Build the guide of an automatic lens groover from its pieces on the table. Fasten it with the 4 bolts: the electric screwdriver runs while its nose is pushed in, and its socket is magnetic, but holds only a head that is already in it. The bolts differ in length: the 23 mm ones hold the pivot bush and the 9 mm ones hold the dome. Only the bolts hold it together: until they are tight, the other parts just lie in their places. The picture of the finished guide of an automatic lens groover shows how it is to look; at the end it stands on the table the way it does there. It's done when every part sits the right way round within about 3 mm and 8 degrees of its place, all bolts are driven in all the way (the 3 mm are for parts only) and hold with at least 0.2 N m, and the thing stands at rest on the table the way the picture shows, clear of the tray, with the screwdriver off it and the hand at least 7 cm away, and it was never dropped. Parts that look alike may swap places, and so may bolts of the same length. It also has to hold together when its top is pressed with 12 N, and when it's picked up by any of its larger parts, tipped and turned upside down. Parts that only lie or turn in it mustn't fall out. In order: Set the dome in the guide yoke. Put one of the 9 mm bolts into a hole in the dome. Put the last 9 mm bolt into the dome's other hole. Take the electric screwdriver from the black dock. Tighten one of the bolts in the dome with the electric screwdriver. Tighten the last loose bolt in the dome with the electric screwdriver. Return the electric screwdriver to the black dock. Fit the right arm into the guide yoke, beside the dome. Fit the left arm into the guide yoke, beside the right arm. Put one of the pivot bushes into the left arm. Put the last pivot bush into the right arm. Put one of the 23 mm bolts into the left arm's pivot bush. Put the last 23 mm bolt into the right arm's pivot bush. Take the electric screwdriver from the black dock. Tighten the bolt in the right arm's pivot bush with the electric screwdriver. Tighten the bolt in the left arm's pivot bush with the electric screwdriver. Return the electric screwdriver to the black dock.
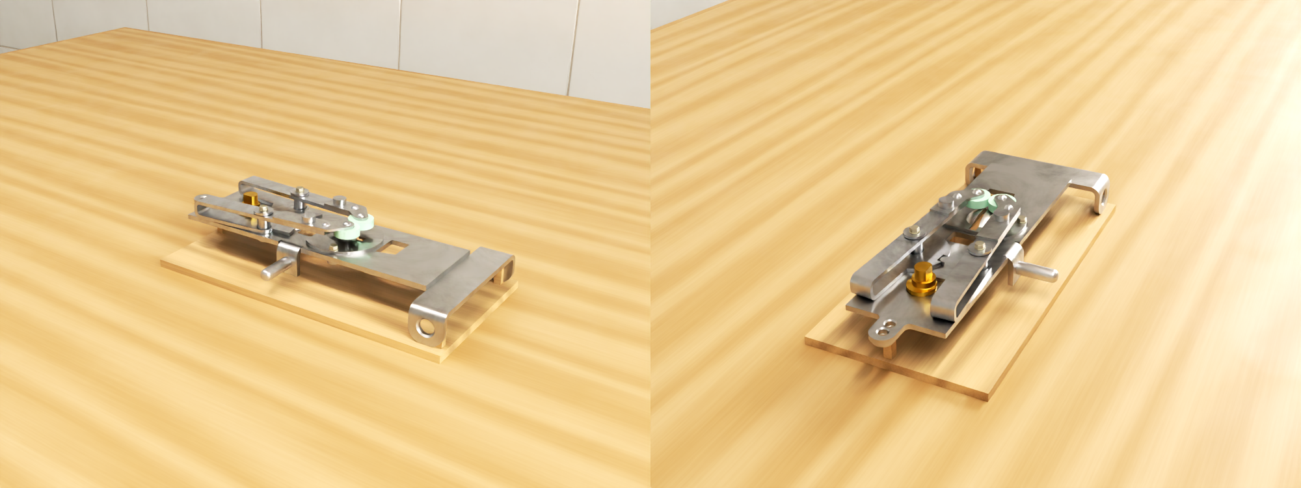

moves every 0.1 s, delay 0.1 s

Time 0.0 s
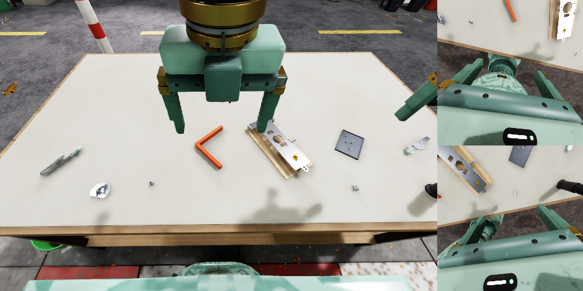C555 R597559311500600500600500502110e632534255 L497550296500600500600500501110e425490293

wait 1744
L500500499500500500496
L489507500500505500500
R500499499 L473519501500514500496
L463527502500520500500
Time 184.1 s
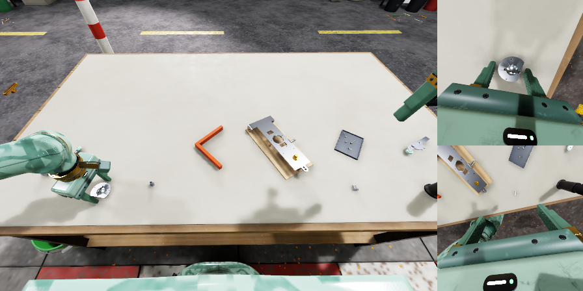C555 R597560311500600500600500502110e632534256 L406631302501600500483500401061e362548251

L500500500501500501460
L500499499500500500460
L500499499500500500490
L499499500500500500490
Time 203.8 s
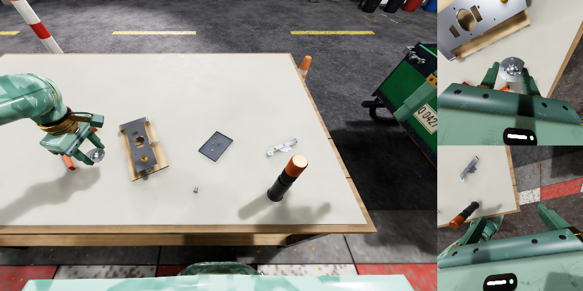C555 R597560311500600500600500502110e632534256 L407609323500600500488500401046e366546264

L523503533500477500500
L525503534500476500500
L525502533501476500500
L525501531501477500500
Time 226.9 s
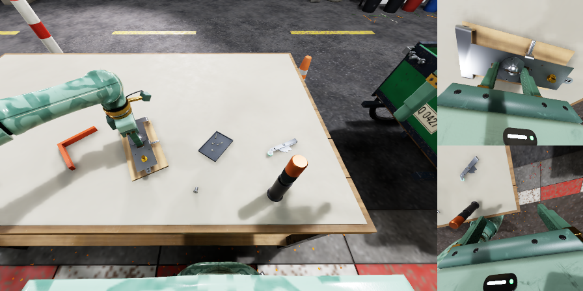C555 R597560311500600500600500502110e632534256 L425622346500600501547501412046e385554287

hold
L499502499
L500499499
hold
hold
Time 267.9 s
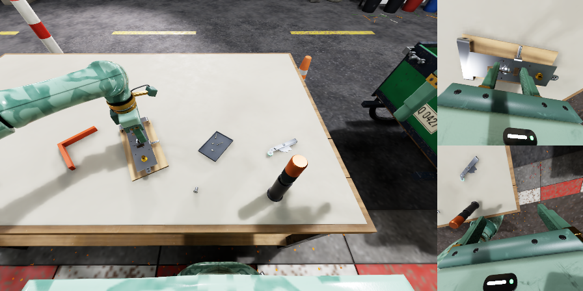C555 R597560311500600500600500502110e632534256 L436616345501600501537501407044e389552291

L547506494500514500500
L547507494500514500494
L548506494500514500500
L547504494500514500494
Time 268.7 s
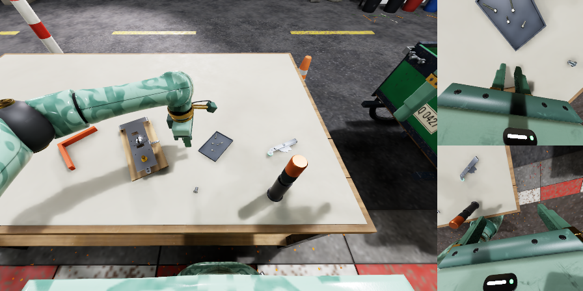C555 R597560311500600500600500502110e632534256 L476620340500600500495500400020e416558303

L546505494500513500500
L537504496500511500500
L521502498500507500500
L507501500
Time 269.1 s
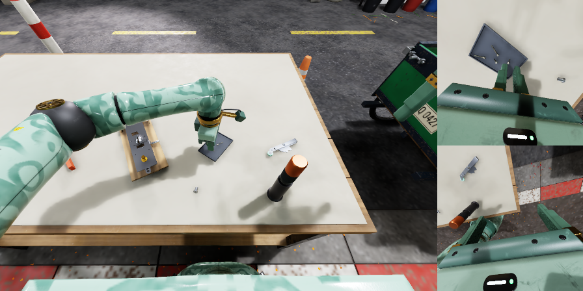C555 R597560311500600500600500502110e632534256 L492623338500600500479500402014e428560305

hold
L501500500500500499503
hold
hold
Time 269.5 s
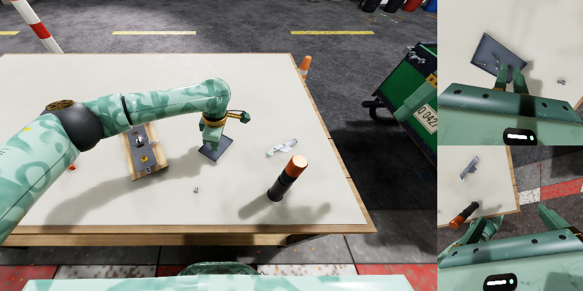C555 R597560311500600500600500502110e632534256 L494623339500600500477500403017e430560305

L499499499500500500496
hold
hold
hold
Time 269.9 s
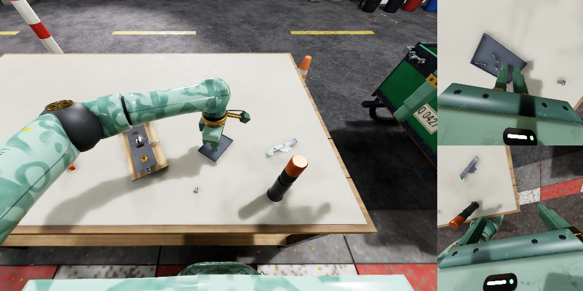C555 R597560311500600500600500502110e632534256 L494623338500600499477500403013e430560305

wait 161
L500501500501501500497
L500507499501503500506
L500512499500505500500
L500513499500504500500
L500511500500502500500
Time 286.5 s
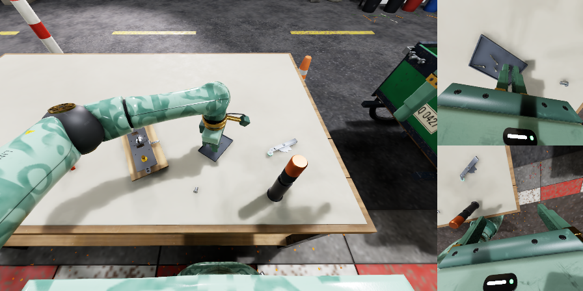C555 R597560311500600500600500502110e632534256 L494627338500600500472500404009e430563304

L500507499
L500503500
hold
hold
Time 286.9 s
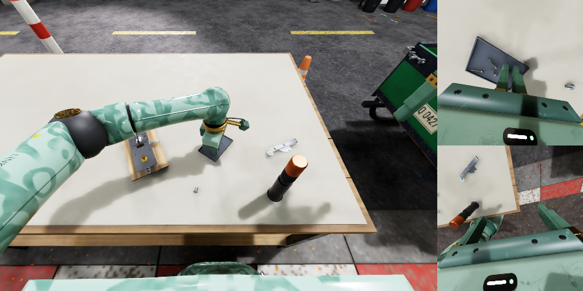C555 R597560311500600500600500502110e632534256 L494630338500600500471500404009e431564304

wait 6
L499500499
L500501500
L500503500
L500503500
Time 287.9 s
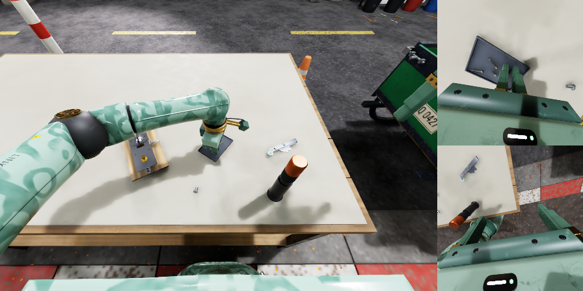C555 R597560311500600500600500502110e632534256 L494630339500600500471500404009e431564304

L500502500
L500500500
hold
hold
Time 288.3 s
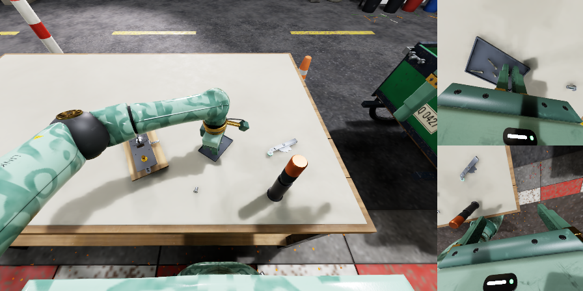C555 R597560311500600500600500502110e632534256 L494630339500600500471500404009e431564304

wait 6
L500500499500500500491
hold
hold
hold
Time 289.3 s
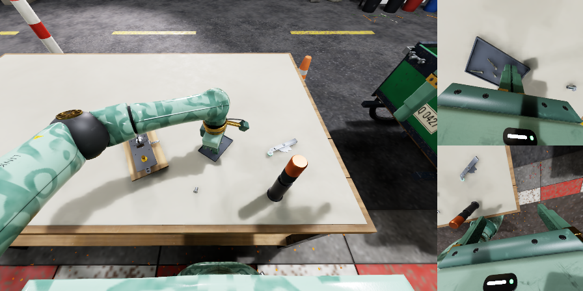C555 R597560311500600500600500502110e632534256 L494630338500600500471500404002e431564304

hold
hold
hold
hold
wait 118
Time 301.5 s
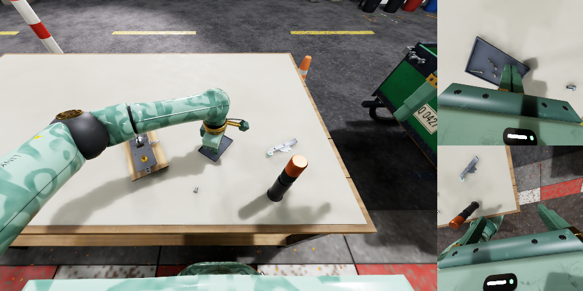C555 R597560311500600500600500502110e632534256 L494630338500600500471500404002e431564304

hold
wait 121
L499497500
L499488500
L500478500
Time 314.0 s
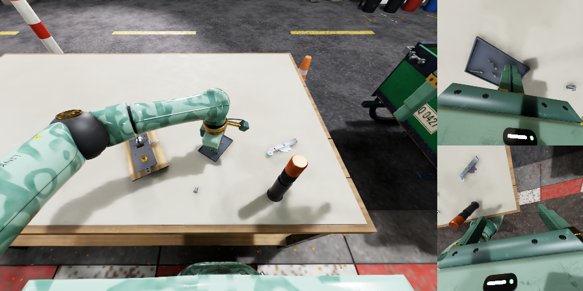C555 R597560311500600500600500502110e632534256 L494629338500600500471500404002e431563304

L500471500
L500467500
L501464500
L501466500
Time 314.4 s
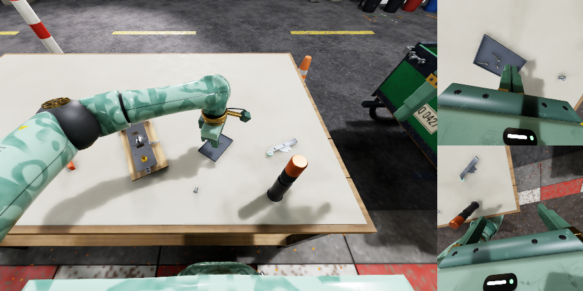C555 R597560311500600500600500502110e632534256 L494617339500600500471500404002e429555306

L501478499
L500490499
hold
hold
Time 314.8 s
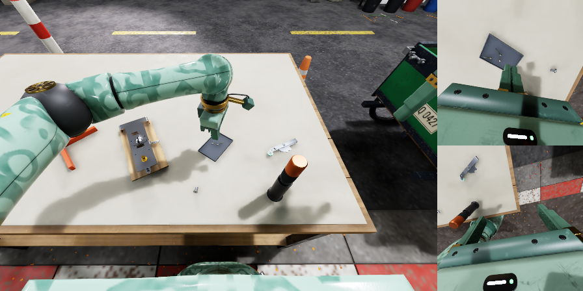C555 R597560311500600500600500502110e632534256 L494609338500600500471500404002e429552307

hold
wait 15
B500503500
B500510500
B500519500
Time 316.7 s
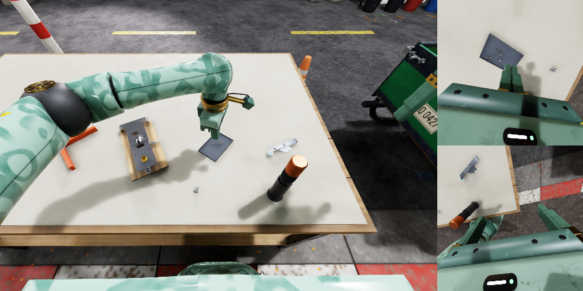C555 R597560311500600500600500502110e631534256 L494609339500600500471500404002e427552307

B500528500
B500537500
B500546499
B500553499
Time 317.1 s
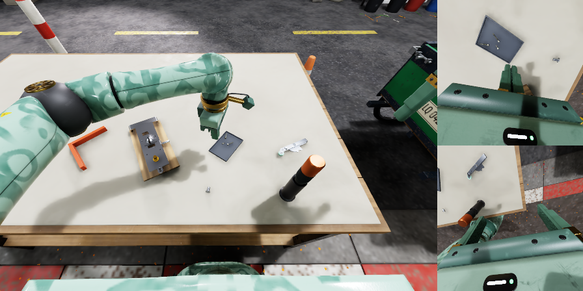C555 R597560311500600500600500502110e629534255 L494609339500600500471500404002e425552307

B500558500
B501563500
B501567499
L499499500 B500569499
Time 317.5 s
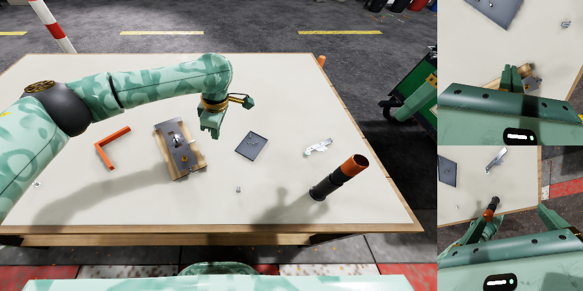C555 R597560311500600500600500502110e628534255 L494609339500600500471500404002e425552307

B500569499
B500568499
B500565500
B500562500
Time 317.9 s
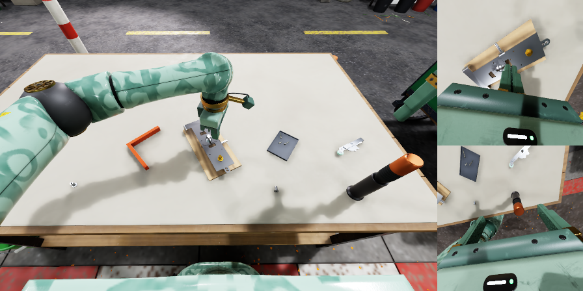C555 R597560311500600500600500502110e633534256 L494609339500600500471500404002e429551307

B500556500
B500549500
B501542499
B501534499
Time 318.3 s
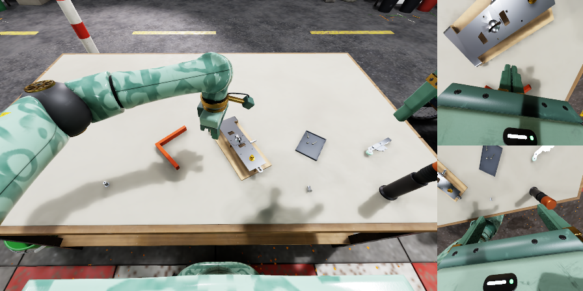C555 R597560311501600500600499502110e633534256 L494609339501600500471500404002e429551307

B500524500
B500514500
hold
hold
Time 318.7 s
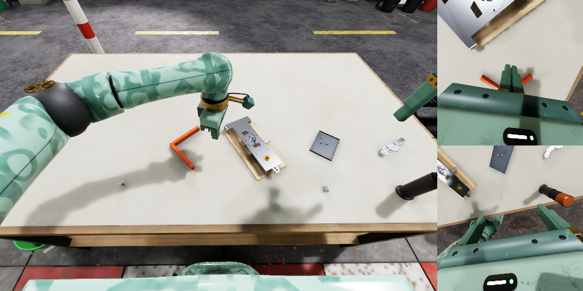C555 R597560311501600500600499502110e633534256 L494609339501600500471500404002e429552307

hold
hold
hold
hold
